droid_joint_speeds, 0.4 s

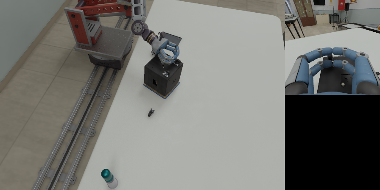R joints 70 52 80 110 48 -45, 746 -721 210, 88 -39 -26, -40 -92 0, 0, tips 18 -7 130, 18 7 130, -18 9 131, -18 -9 131. Torso joints 355. Base. Camera 778 -1470 1001, -15 52 -84, 96 27 0

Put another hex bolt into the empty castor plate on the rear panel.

[0.00, 0.02, 0.00, 0.02, 0.01, -0.02, 1.00, 0.000, -0.002, -0.001, 0.000, 0.000, 0.000, 0.000, 0.000, 0.000, 0.000, 0.000, 0.000, 0.000, 0.000, 0.000, 0.000]
